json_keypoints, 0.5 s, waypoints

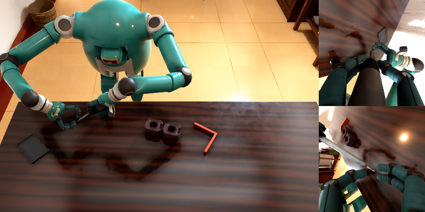R 500 -136 896, -4 70 -71, 57 -57 -59, 20, tips 0 -19 130, 12 18 131, -12 18 131. L 516 -38 998, -4 -69 -72, 30 -69 66, 23, tips 0 19 145, 12 -19 147, -12 -23 147. Base. Camera 1255 255 1935, -64 0 -77, -1 100 1
{"right": {"points": [504.8, -220.3, 982.0, 488.9, -124.7, 908.4, 511.6, -147.7, 884.6], "thumb": [0.0, -19.3, 129.6], "index": [11.5, 17.9, 130.6], "middle": [-11.5, 17.9, 130.8]}, "left": {"points": [520.9, 45.3, 1084.6, 522.9, -53.2, 1012.7, 510.0, -23.0, 984.1], "thumb": [0.0, 19.2, 144.8], "index": [11.5, -19.4, 147.1], "middle": [-11.5, -23.3, 146.8]}, "base": [0.0, 0.0, 0.000]}

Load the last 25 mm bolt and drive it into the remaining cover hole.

{"right": {"points": [551.8, -233.5, 995.5, 535.9, -137.8, 921.9, 558.7, -160.9, 898.0], "thumb": [0.0, -19.5, 130.1], "index": [11.5, 17.7, 130.3], "middle": [-11.5, 17.7, 130.4]}, "left": {"points": [518.1, 58.6, 1091.4, 518.4, -30.2, 1009.4, 510.3, -9.6, 992.0], "thumb": [0.0, 1.5, 136.8], "index": [11.5, -3.3, 141.1], "middle": [-11.5, -6.3, 140.8]}, "base": [0.0, -0.3, 0.000]}
